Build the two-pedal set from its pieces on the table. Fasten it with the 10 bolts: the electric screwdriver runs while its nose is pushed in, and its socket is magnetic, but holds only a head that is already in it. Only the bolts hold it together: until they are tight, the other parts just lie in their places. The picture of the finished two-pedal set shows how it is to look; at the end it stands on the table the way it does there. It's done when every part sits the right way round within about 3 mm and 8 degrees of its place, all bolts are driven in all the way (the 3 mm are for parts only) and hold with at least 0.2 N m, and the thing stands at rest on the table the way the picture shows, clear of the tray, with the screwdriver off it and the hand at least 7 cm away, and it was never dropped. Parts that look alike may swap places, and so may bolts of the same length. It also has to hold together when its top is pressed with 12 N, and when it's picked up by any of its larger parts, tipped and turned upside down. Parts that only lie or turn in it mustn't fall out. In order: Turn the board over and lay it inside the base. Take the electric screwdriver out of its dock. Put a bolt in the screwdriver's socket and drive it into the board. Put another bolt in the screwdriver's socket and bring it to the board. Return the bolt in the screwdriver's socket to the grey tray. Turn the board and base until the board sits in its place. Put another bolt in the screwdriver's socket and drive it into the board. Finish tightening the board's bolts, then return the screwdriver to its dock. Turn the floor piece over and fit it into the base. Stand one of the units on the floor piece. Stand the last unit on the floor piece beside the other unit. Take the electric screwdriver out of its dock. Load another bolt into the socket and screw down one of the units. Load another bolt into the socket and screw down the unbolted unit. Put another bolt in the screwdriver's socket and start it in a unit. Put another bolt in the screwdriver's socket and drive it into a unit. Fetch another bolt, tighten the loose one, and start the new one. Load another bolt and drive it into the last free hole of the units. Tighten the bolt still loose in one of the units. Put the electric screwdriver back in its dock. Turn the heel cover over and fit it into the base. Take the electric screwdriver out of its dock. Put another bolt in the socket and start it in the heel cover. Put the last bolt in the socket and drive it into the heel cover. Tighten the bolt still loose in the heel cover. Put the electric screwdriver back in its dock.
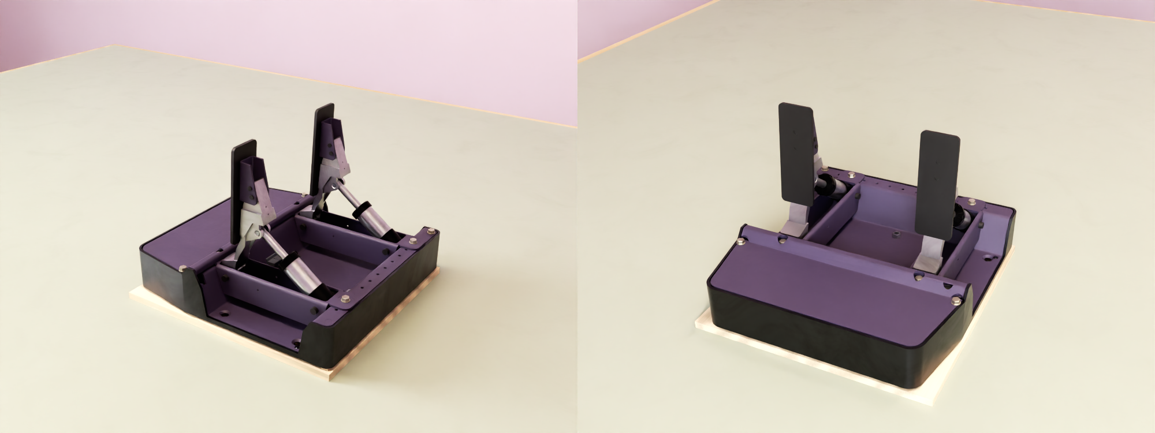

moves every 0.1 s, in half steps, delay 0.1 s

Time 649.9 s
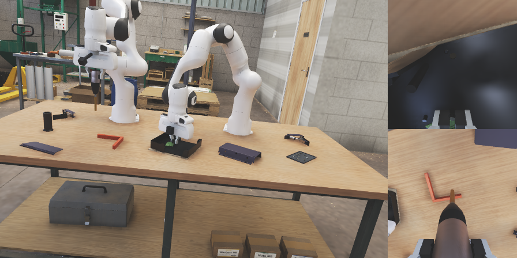C517 R391554573500600500403500524037e389469688 L484629593500600499582499442005e524494659

hold
hold
hold
hold
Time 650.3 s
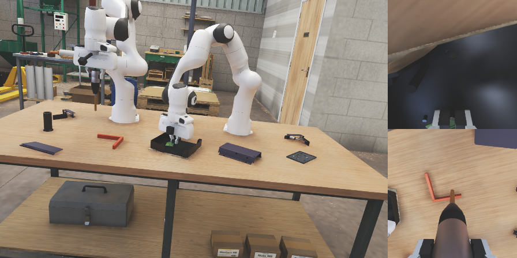C517 R391554573500600500403500524037e389469688 L484629593500600499582499442005e524494659

hold
hold
hold
L500500500
